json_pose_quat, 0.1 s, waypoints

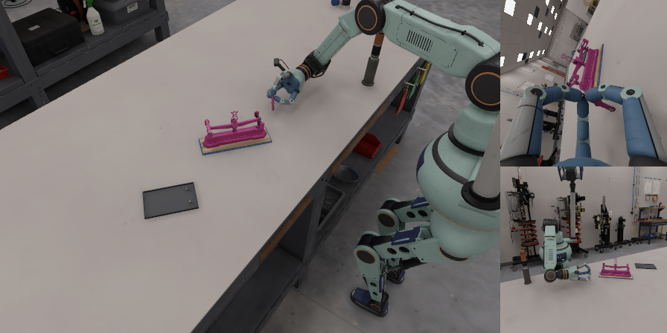R 564 66 69, 11 99 -9, -3 -9 -100, 7, tips 0 -11 131, 10 5 131, -10 5 132. Base. Camera -11 951 836, 42 -55 -73, -80 -60 -1
{"arm": {"position": [0.564, 0.066, 0.069], "rotation": [0.675, -0.736, 0.047, -0.030], "gripper": 0.007, "thumb": [0.000, -0.011, 0.131], "index": [0.010, 0.005, 0.131], "middle": [-0.010, 0.005, 0.132]}, "base": [0.000, 0.000, 0.000]}

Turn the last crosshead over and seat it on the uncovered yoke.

{"arm": {"position": [0.564, 0.066, 0.067], "rotation": [0.675, -0.735, 0.054, -0.023], "gripper": 0.000, "thumb": [0.000, -0.010, 0.131], "index": [0.007, 0.005, 0.129], "middle": [-0.007, 0.004, 0.129]}}
